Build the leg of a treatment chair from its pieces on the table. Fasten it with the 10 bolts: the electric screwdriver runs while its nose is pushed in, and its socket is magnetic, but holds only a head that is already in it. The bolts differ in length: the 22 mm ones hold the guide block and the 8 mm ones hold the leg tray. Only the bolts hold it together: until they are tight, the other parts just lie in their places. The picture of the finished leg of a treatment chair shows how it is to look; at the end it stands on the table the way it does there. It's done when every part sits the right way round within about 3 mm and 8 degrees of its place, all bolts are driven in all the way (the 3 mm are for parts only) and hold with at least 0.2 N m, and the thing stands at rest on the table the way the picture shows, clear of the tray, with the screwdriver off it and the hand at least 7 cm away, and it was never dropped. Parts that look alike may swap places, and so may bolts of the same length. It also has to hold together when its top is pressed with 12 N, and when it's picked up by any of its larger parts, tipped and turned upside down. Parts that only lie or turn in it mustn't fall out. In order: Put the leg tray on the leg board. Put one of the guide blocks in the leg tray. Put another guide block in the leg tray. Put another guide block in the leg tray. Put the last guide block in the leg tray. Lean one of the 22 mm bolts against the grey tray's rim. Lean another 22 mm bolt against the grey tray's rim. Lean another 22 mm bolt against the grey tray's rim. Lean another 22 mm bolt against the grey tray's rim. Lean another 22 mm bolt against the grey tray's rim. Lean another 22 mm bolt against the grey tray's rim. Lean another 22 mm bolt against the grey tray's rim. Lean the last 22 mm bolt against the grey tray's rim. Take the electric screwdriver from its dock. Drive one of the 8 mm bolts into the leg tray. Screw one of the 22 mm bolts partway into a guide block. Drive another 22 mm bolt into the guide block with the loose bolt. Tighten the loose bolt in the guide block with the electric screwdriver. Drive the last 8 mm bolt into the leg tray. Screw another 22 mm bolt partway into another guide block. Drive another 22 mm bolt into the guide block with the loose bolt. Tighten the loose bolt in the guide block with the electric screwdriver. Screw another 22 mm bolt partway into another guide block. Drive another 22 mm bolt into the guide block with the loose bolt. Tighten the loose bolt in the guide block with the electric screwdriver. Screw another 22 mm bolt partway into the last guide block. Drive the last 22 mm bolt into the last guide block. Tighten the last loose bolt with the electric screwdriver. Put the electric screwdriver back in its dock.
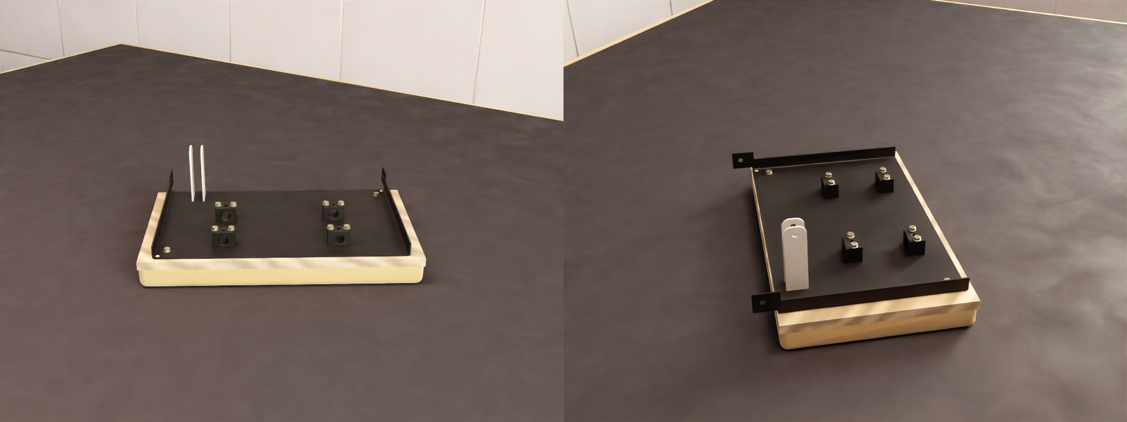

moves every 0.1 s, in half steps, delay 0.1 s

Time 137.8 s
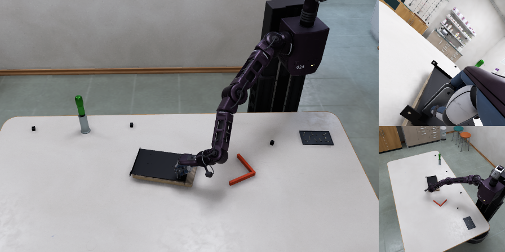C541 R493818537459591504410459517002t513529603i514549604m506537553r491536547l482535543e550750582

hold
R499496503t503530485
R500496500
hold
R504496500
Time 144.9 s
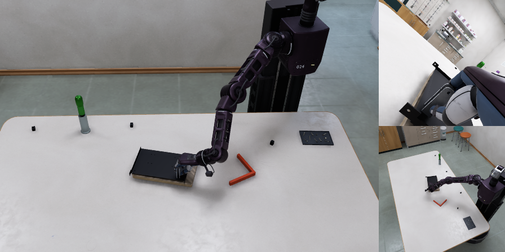C541 R493818537459591505410459515002t514529604i514549604m506537553r491536547l482535543e549748583

R503498503
R503498503
hold
R504498505
R505496507
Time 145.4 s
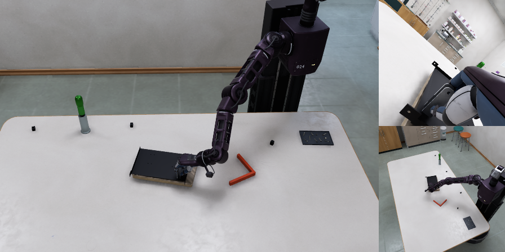C541 R493818537459591505410458515002t514529603i514549604m506537553r491536547l482535543e550749582

R503496507
R500496504
R497496503501500502500
hold
R501494502
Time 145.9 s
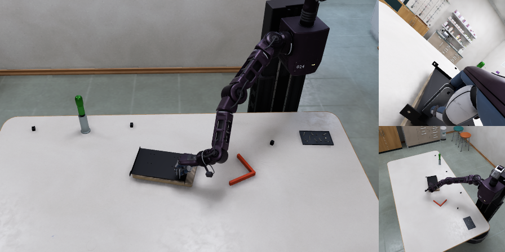C541 R493818537459591505410459515002t513529603i514549604m506537553r491536547l482535543e550749582

R503496501
R504496500
R505496502
R506496504
R504498505501498502500
R504500505
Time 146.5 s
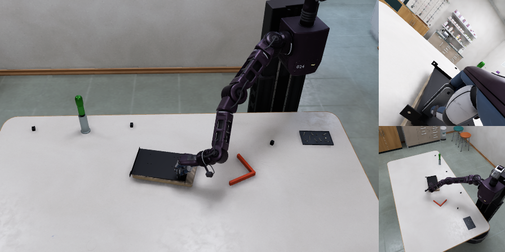C541 R493818537459591505410459515002t513529603i514549604m506537553r491536547l482535543e550749582

hold
R501500504501502502500
R499500503501504502500
hold
hold
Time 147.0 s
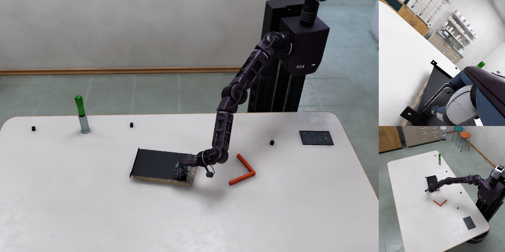C541 R493819537459591505410459515002t512529603i514549604m506537553r491536547l482535543e550750582

R501498504501498502500
hold
R501498504t504530485
hold
hold
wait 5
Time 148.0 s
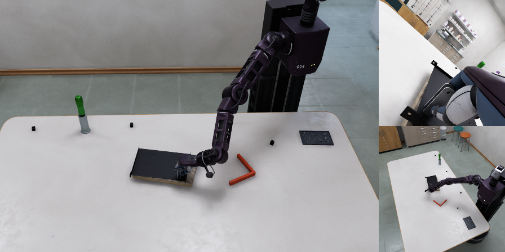C541 R493819537459591505410459515002t513529603i514549604m506537553r491536547l482535543e550750582

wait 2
R501494504
R501488504
R501484504
R501484504
hold
R503490503
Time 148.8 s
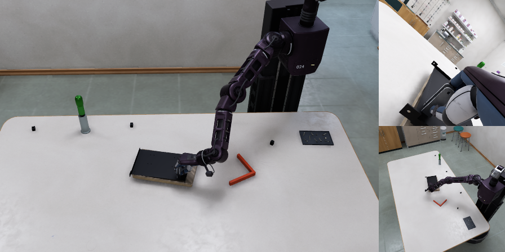C541 R493818537459591505410459515002t514529604i514549604m506537553r491536547l482535543e548748583

hold
hold
hold
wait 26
R501494504501502504500
R501496504
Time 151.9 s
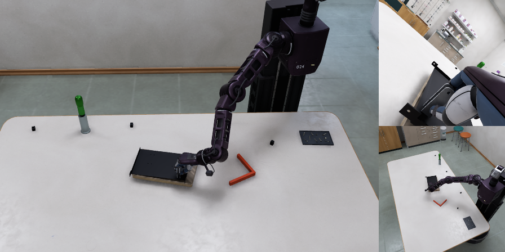C541 R493817537459591504410459515002t514529604i514549604m506537553r491536547l482535543e548747583

R501496504501504504500
R503496503501504504500
R501494504
R501494504501502504500
R501496504
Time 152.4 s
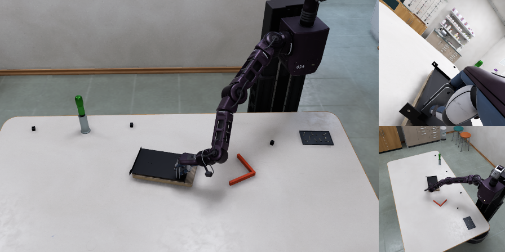C541 R493817537459591505411459518002t514529604i514549604m506537553r491536547l482535543e550749582

Rt501530484
R503498503503500503500
R503498503
hold
hold
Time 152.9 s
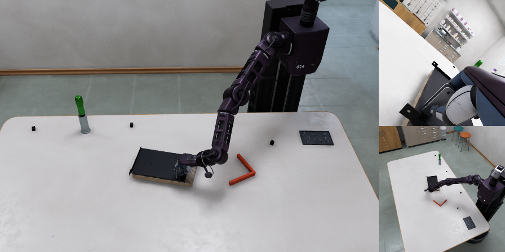C541 R493818537458591506411458518002t514529603i514549604m506537553r491536547l482535543e552751582

R504496505
hold
R504496505t502530485
R502496506
R500496506
R498496505
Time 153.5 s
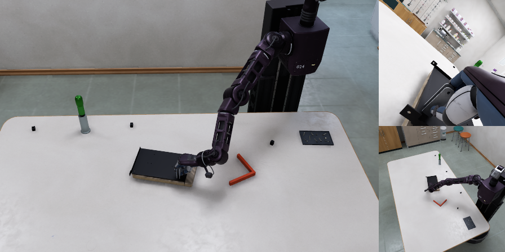C541 R493818537458591506411458518002t513529603i514549604m506537553r491536547l482535543e552751582

R499496503
R502496499
R506496500
hold
hold
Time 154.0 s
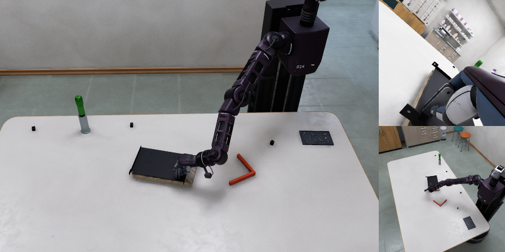C541 R492818537458591506411458518002t513529603i514549604m506537553r491536547l482535543e553752581

R504496505
R504498505501498502500
hold
R502500506
R500500504501502502500
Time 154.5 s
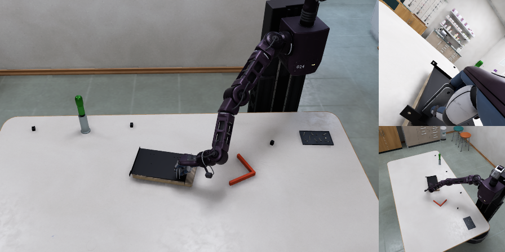C541 R493819537458591506411458517002t513529603i514549604m506537553r491536547l482535543e552751582

R499500503501504504500
hold
R502498506501500502500
R502498506t504530485
hold
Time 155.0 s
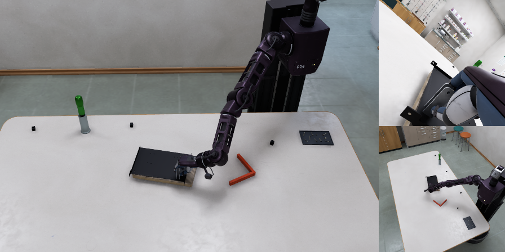C541 R493819537458591507411458518002t512529603i514549604m506537553r491536547l482535543e555754581

hold
hold
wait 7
R504498505
R506496504
R508496503
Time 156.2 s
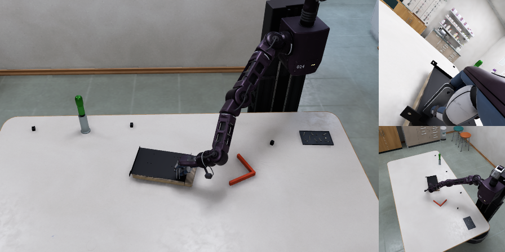C541 R493819537458591506411458518002t513529603i514549604m506537553r491536547l482535543e554753581

Rt505530484
R505496502
R503496501
hold
Rt505530485
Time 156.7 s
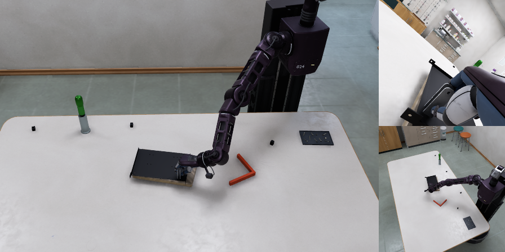C541 R493819537458591506411458518002t512529603i514550604m506537553r491536547l482535543e553752581

hold
hold
hold
hold
Rt506530484
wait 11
R501492504
R502488506
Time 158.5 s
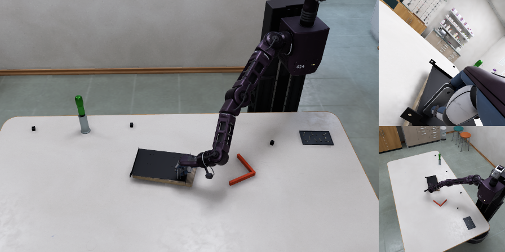C541 R493819537458591506411458518002t513529603i514550604m506537553r491536547l482535543e554752581

R502486506t506530485
R503486503
R503488503
hold
hold
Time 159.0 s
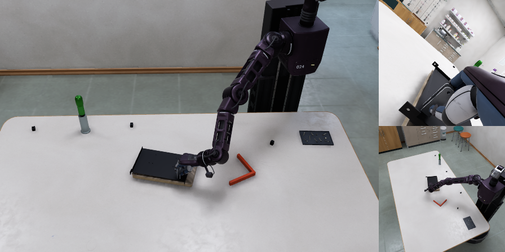C541 R493817537459591506411458518002t516529604i514549604m506537553r491536547l482535543e551750582

hold
Rt502530485
hold
hold
hold
hold
Rt501530484
hold
hold
Rt501530485
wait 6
Rt500530485
hold
hold
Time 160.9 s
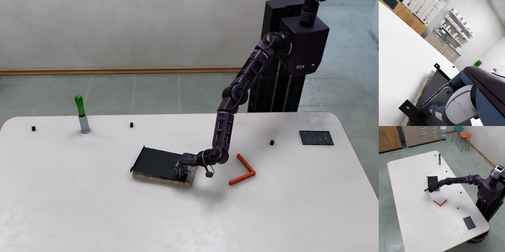C541 R493817537459591506411458518002t516529604i514549604m506537553r491536547l482535543e551749582

hold
hold
hold
hold
hold
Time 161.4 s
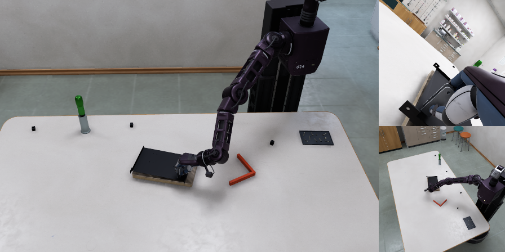C541 R493817537459591506411458518002t515529604i514549604m506537553r491536547l482535543e551749582

hold
hold
Rt500530485
hold
hold
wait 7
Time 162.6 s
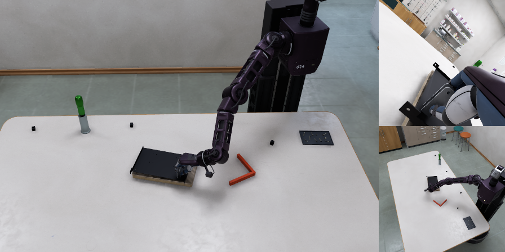C541 R493817537459591506411458518002t515529604i514549604m506537553r491536547l482535543e551749582

Rt500530485
hold
hold
hold
hold
hold
hold
hold
Rt500530485
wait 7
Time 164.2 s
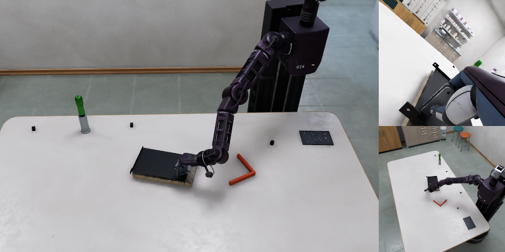C541 R493817537459591506411458518002t514529604i514549604m506537553r491536547l482535543e551749582

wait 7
Rt499530485
hold
hold
hold
hold
hold
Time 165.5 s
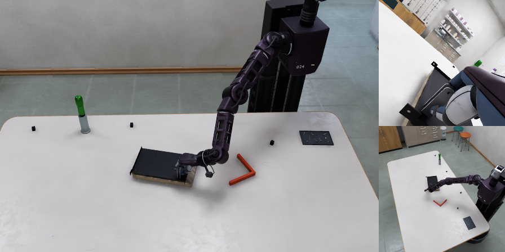C541 R493817537459591506411458518002t513529604i514549604m506537553r491536547l482535543e551749582

hold
hold
hold
hold
Rt501530485
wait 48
Rt502530485
hold
hold
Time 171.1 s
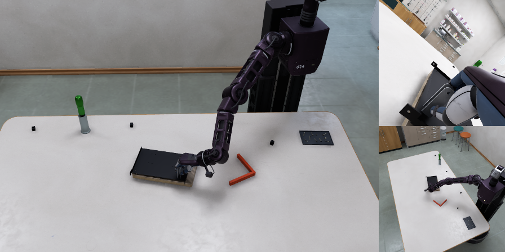C541 R493817537459591506411458518002t513529604i514549604m506537553r491536547l482535543e551749582

hold
hold
hold
hold
hold
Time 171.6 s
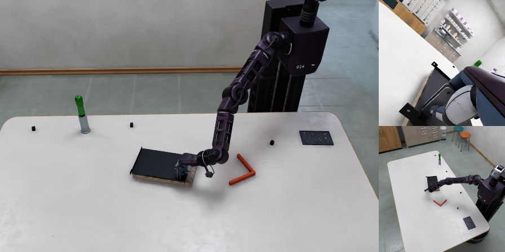C541 R493817537459591506411458518002t514529604i514549604m506537553r491536547l482535543e551749582

hold
hold
hold
hold
Rt501530485
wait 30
Rt500530484
hold
hold
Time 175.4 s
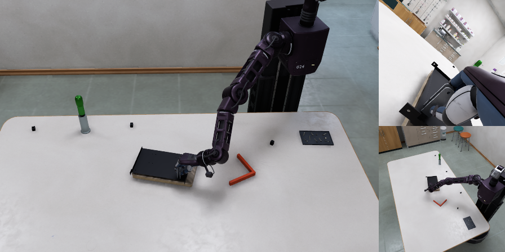C541 R493817537459591506411458518002t514529604i514549604m506537553r491536547l482535543e551749582

hold
hold
Rt501530485
hold
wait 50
R508492503
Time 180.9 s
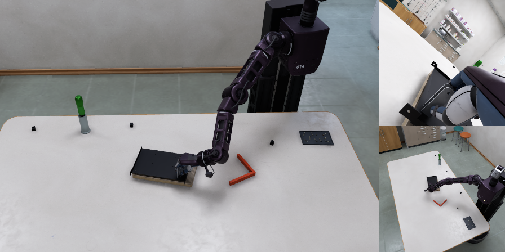C541 R493817537459591506411458518002t514529603i514549604m506537553r491536547l482535543e551749582

R512492504
R514490503501500504500
R514492503
R514492503
R514492503
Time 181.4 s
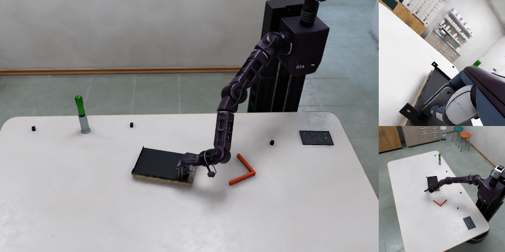C541 R495817537458591506411458518002t514529603i514549604m506537553r491536547l482535543e550748582

R510492505
hold
hold
hold
hold
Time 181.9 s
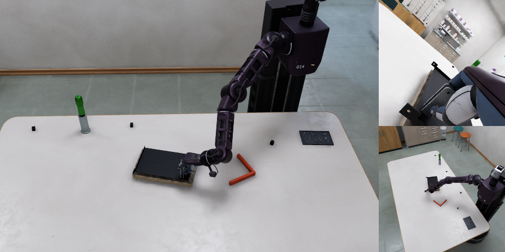C541 R497817537458591506411458518002t514529604i514549604m506537553r491536547l482535543e549747582

hold
R503494503501498504500
hold
hold
hold
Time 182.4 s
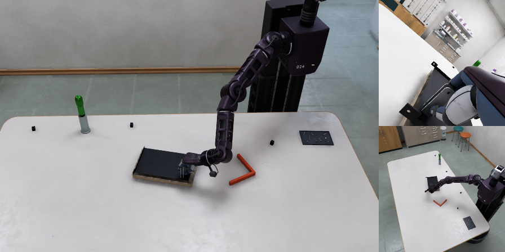C541 R497817537458590505411458518002t514529604i514549604m506537553r491536547l482535543e549747582

hold
hold
hold
hold
hold
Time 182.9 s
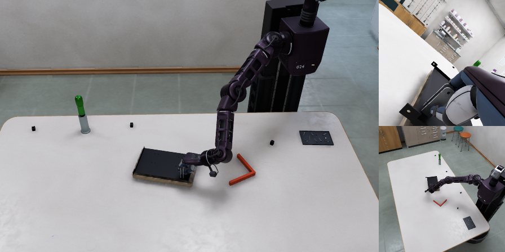C541 R497817537458590505411458518002t514529604i514549604m506537553r491536547l482535543e549747582

hold
hold
hold
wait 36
R501498504
R501500502
